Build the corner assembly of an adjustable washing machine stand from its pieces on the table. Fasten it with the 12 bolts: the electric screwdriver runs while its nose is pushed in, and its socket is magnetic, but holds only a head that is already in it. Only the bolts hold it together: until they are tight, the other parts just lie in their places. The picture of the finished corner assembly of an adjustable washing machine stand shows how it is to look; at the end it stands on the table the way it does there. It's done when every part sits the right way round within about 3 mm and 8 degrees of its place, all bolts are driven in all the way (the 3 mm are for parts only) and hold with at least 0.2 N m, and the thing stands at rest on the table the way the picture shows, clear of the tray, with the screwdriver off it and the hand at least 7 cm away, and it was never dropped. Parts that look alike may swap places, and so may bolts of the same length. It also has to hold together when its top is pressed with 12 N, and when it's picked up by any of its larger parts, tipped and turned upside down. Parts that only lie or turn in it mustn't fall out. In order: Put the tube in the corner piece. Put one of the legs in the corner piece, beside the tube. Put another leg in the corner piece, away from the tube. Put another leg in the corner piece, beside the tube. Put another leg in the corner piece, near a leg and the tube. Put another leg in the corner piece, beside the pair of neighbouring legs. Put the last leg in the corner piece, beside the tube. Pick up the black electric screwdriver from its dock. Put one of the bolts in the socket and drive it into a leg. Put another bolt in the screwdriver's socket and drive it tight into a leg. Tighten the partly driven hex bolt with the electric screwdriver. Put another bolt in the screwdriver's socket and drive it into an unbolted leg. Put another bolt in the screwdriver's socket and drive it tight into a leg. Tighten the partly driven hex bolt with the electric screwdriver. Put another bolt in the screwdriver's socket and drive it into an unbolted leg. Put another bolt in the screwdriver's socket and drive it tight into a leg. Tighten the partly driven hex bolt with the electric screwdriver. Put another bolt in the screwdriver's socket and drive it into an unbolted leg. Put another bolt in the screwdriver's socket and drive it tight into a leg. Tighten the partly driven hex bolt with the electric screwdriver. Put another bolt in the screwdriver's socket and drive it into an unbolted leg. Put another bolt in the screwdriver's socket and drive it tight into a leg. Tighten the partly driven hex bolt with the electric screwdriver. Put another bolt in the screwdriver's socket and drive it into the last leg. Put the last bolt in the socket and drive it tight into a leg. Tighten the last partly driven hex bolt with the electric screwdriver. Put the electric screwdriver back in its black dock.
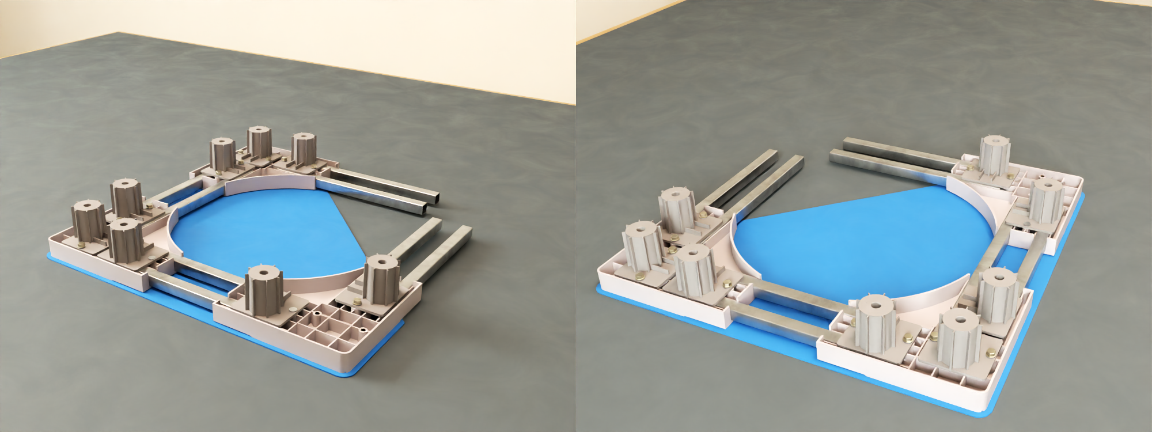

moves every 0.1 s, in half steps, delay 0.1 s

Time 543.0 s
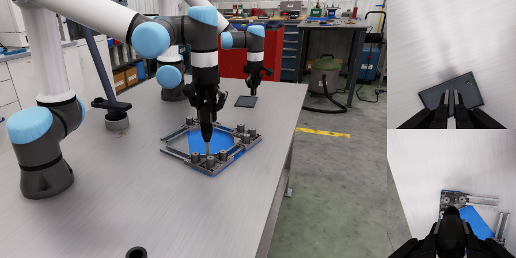C525 R507585450501600500418501557034 L569615587501600500425501434004

R499508498 L490510485500558500500
L489510483500558500500
L489508483500558500500
L489508483500558500500
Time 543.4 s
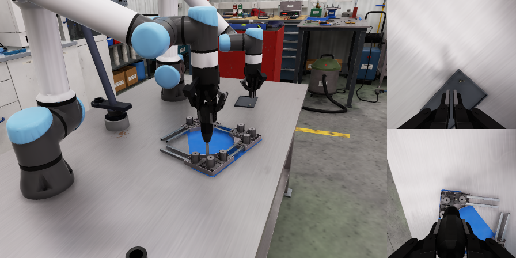C525 R507585450501600500418501557034 L566617584501600500404501473004

L489508483498558501505
L491508482498560501505
L491508482500560500492
L488508482500558500500
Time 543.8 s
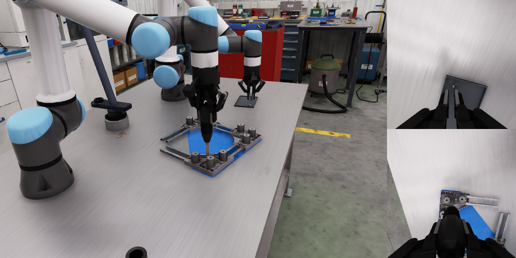C525 R507585450501600500418501557034 L565619580501600499401501512008

L487508484500556500500
R499502498 L487508484500556500500
R499500498 L490508485500550500500
L492508488500538500500
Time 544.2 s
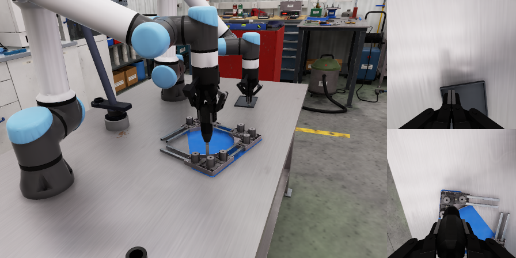C525 R507585450501600500418501557034 L562620577501600500415501553000

L496510493498524501500
L498514497497512499500
L500514500499506498500
L503508505
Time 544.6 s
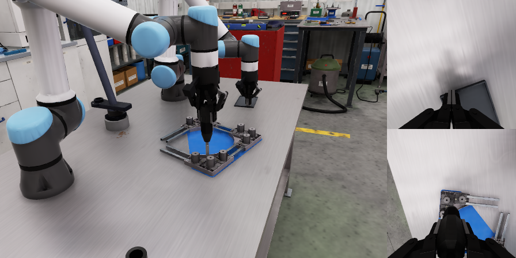C525 R507585450501600500418501557034 L561623575501600499425501566000

L508502509500500500514
L509500511500498500506
L509500511
L510500508500500500500
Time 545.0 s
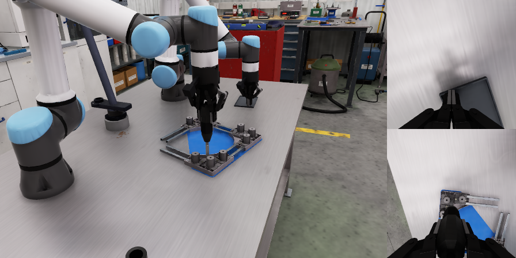C525 R507585450501600500418501557034 L563624577501600499425501566000

L510500508500500500507
L509500511
L508498509500500500505
L503492505
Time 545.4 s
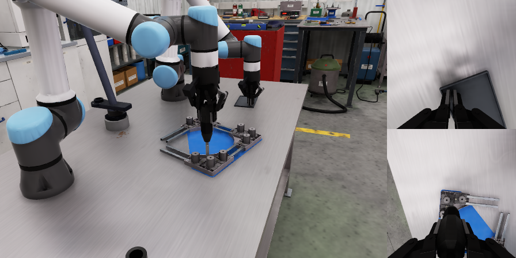C525 R507585450501600500418501557034 L565623579501600499425501566006

L498486501500500500503
L493480500
L490482499
L493490500
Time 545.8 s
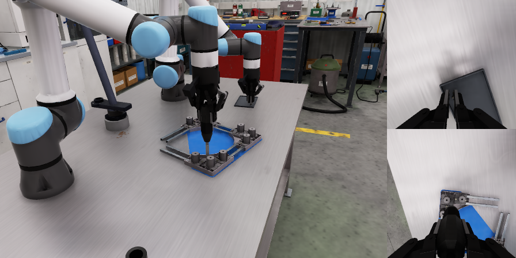C525 R507585450501600500418501557034 L564620579501600499425501566008

L497498499
hold
hold
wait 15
L500504500
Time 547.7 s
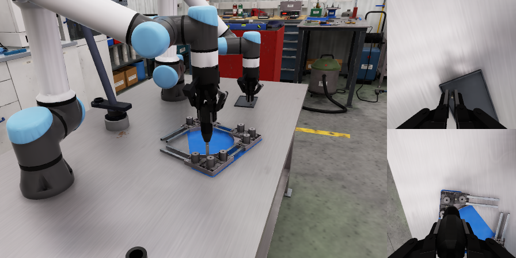C525 R507585450501600500418501557034 L563620579501600499425501566008

L499510503498502504500
L499516503496504505500
L499518503495504503500
L499516503497504502500
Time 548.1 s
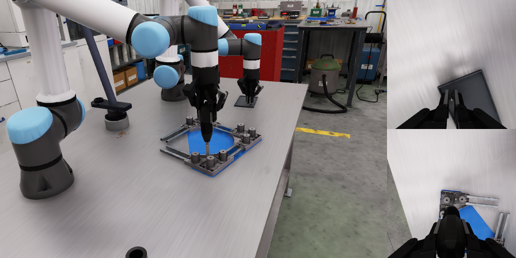C525 R507585450501600500418501557034 L563622580499600497426501567008

L499514503
L501510502498502501500
L503508501
L501508502
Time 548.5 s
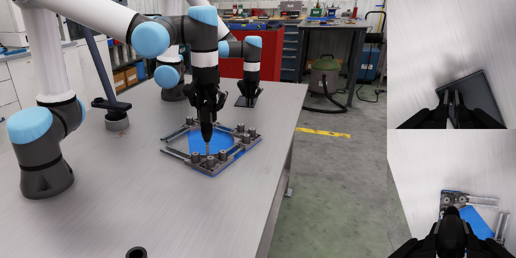C525 R507585450501600500418501557034 L563625580497600496428501569008

L500508500
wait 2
L500508500500500500495
hold
L502508499500500500494
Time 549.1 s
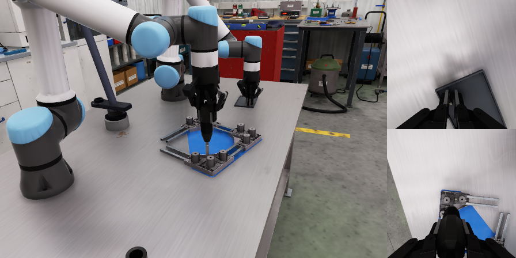C525 R507585450501600500418501557034 L563625580497600496427501569002

L500502500
hold
hold
L502494499
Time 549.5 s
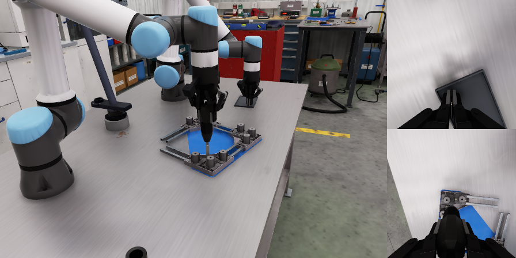C525 R507585450501600500418501557034 L563625580497600496427501569002

L502482499
hold
L500494500
hold
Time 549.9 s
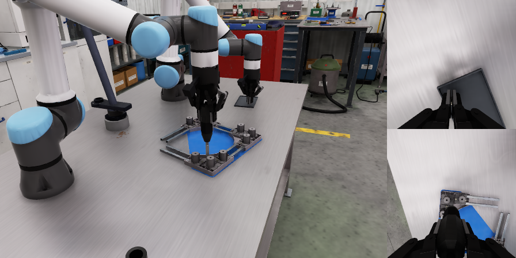C525 R507585450501600500418501557034 L564622580497600496427501569002

hold
hold
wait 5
R500500500 L500496500
R499484498 L500482500498498501500
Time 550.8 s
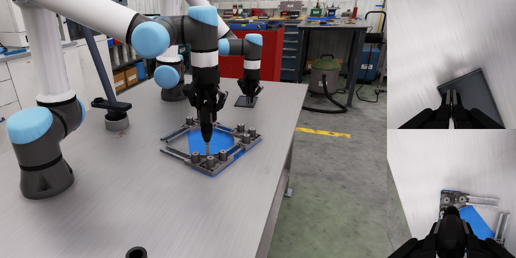C525 R507585450501600500418501557034 L563622580497600496427501569002

R498464501 L497468499498496501500
R506442513498496501500 L497464492498486508500
R516438531500490500500 L496470483498472516500
R522450555500484500500 L496482476501460523500
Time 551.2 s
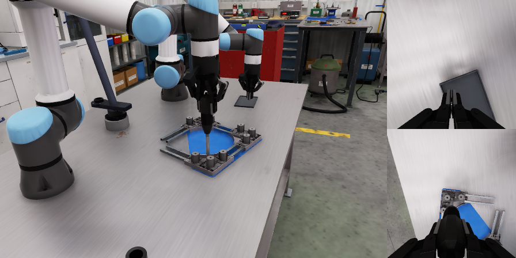C525 R508577452501600499416501555034 L563616579494600495422499563002

R529468577500476500500 L496492472502452528500
R535482589500472500500 L496498472503450529500
R540484596502472499500 L496498472504450528500
R544486598502472499500 L497498471507452529500
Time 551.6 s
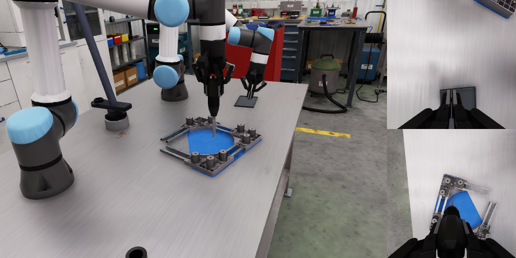C525 R516570472501600499407502536034 L562614572475596490406478526002

R543490601503470501500 L497498471508452531500
R543492601503470501500 L497498471512452533500
R542490599502472499500 L496498472514454532500
R539488599502472499500 L496498472515454533500
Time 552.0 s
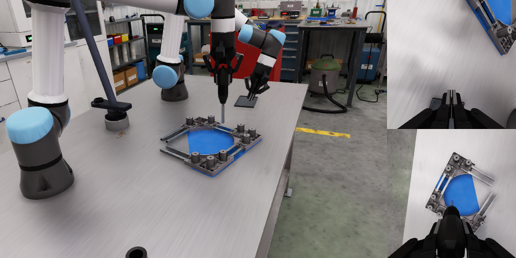C525 R524568491501600499402501517034 L561613566459590487409458494002

R537488598502470499500 L497498473518454534500
R538490597502470499500 L497498473521458534500
R542490595502472499500 L496498472522460533500
R542490595502472499500 L497498471525460534500
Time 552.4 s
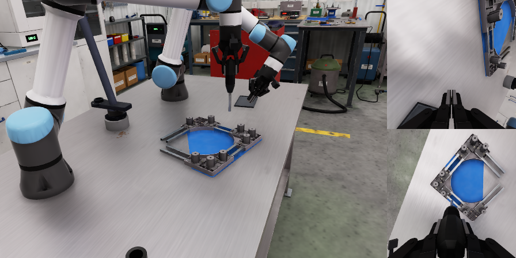C525 R532566513501600500400501495034 L560613560443580483430441459002

R540490596502472499500 L498498472526460536500
R537496584500476500500 L498498472526464536500
R537500562500482500500 L497498471529466536500
R534504537 L497498471530468535500
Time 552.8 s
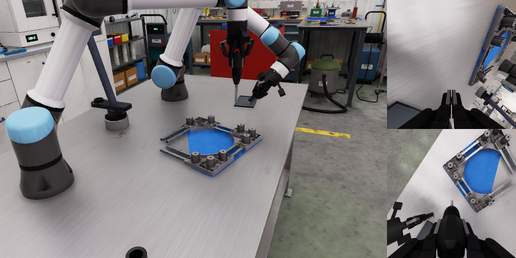C525 R541565532501600499403501476034 L560612554429567479462439430002

R530506521 L496498472533468536500
R519506507502500499500 L496498472534470537500
L496498472534472537500
L496498472537474538500
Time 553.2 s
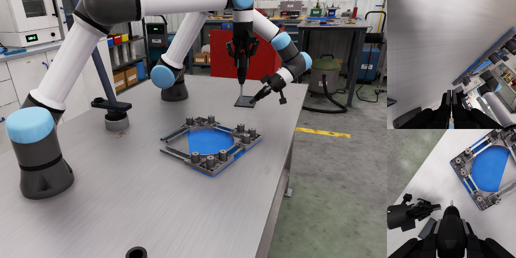C525 R546567536501600500404501473034 L559612548418552477496454411002

R500496500 L496498472537478538500
L496496472537480538500
L497496473536482536500
L490498478529488529500
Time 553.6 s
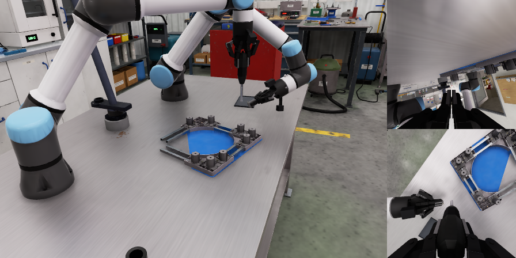C525 R546566536501600500404501474034 L558611541410535475521484404002

L479500483519492518500
L472500487509496511500
L472500490502498503500
L482500495
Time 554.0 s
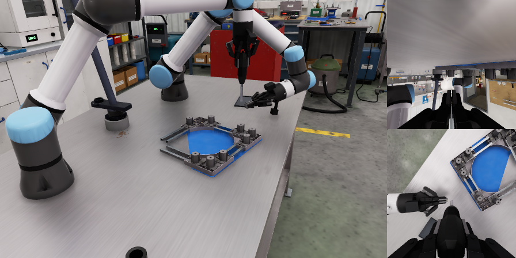C525 R546566536501600500404501474034 L552611538407526474527499404002

hold
hold
hold
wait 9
R508502504
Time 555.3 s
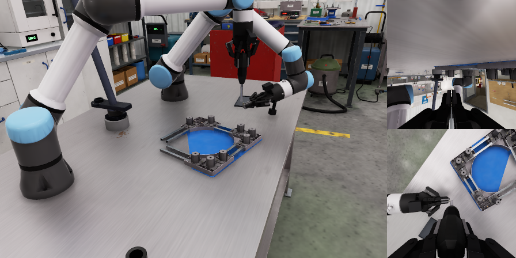C525 R546566536501600500404501474034 L552611537407527473527499404002

R516508506
R513512506
R508508502500496500500
R502502499500472500500 L500498500
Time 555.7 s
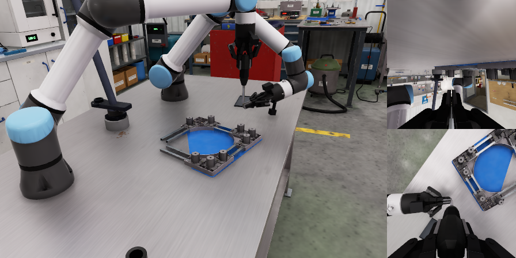C525 R548568537501600500404501473034 L552611537407527473527499404002

R499502498500446500500
R499500498500432500500
R502500499500430500500
R502500499500428500500
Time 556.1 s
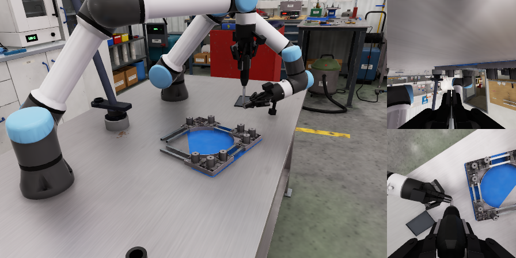C525 R548569537501600501427501432034 L552611537407527473527499404002

R499500503500428500500
R497500502500428500500
R494500499500428500500
R499500496500430500500
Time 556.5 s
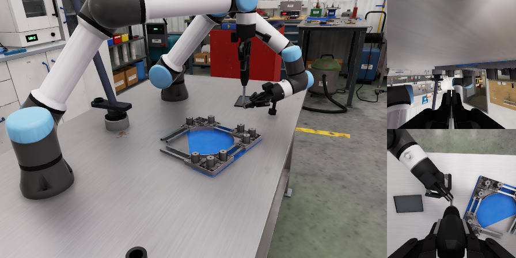C525 R548569537500600501474501403034 L552611537407527474527499404002

R504500495501432502500
R504500499499448503500
R499502506498468501500
R494502506499514498500
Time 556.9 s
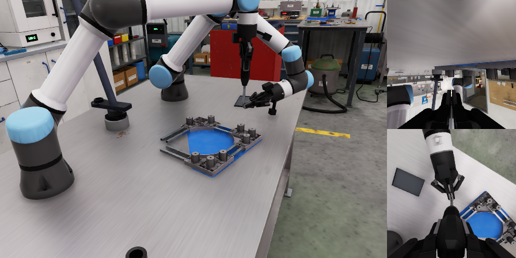C525 R549569537499600501511501401034 L552611537408527473527499404002

R493500500500558500500
R498500497503578501500
R505500497501582502500
R506500501501580502500
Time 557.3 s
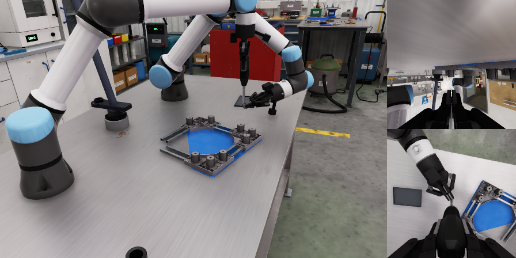C525 R548569537500600501462501408034 L552611537408527473527499404002

R499502503500578500500
R498502504499576498500
R498500501500576500500
R499500498501576502500
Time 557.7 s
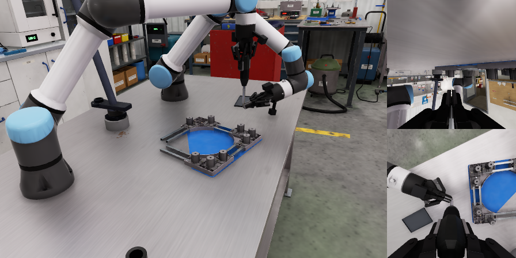C525 R548569537501600500421501439034 L552611537407527474527499404002

R499500498500570500500
R500502500500546500500
hold
hold
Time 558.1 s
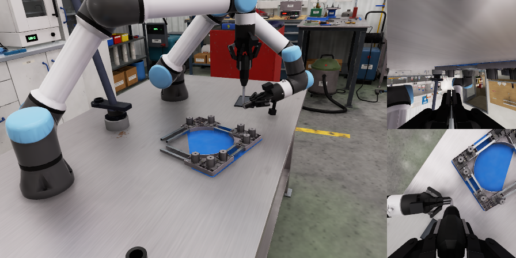C525 R548569537501600501403502476034 L552611537408527473527499404002

R500500500500500500500
hold
hold
R500498500
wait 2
R500498500500478500500
R500498500500442500500
R500498500500420500500
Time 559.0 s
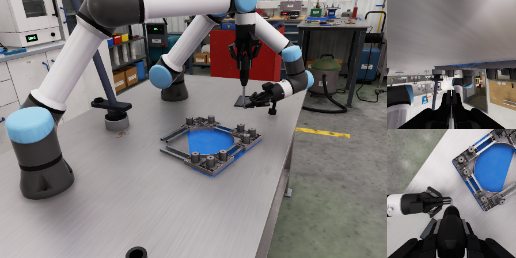C525 R548569537501600501405501470034 L552611537407527473527499404002

R500498500500414500500
R500498500500414500500
R500498500500414500500
R500498500500436500500
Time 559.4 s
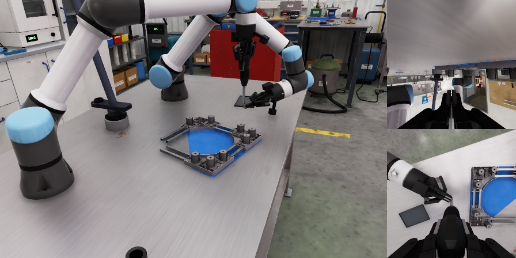C525 R548569537500600501440501420034 L552611537407527473527499404002

R500498500500472500500
hold
hold
hold
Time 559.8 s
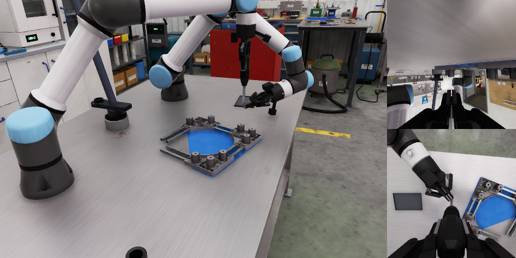C525 R548569537500600501466501406034 L552611537407527473527499404002

hold
R499500498
hold
R500500500
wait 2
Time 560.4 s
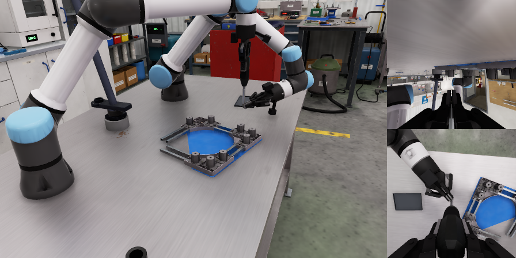C525 R548569537500600501466501406034 L552611537407527473527499404002

L500500500500500500514
R499496498 L500500500500500500509
hold
hold
